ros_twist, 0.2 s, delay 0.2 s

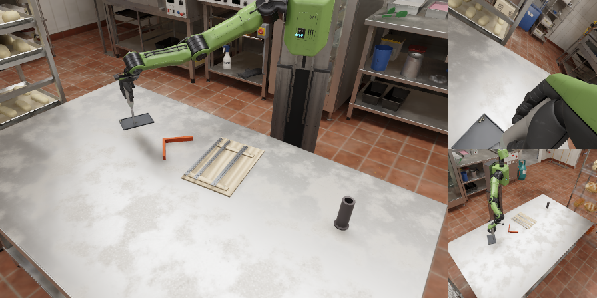R 379 -715 148, -6 -1 -100, -58 -81 4, 22, tips 16 21 124, 24 57 125, 6 58 125, -11 43 57. Base. Camera 1537 94 845, -77 -24 -59, -30 95 0

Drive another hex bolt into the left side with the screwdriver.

twist: {linear: {x: -0.016, y: -0.012, z: 0.001}, angular: {x: 0.00, y: 0.00, z: -0.10}}
gripper: {position: 0.007}
thumb: {thumb_x: 0.000, thumb_y: 0.000, thumb_z: 0.000}
index: {index_x: 0.000, index_y: 0.000, index_z: 0.000}
middle: {middle_x: 0.000, middle_y: 0.000, middle_z: 0.000}
ring: {ring_x: 0.000, ring_y: 0.000, ring_z: 0.000}
cmd_vel: {linear: {x: 0.000, y: 0.000}, angular: {z: 0.00}}
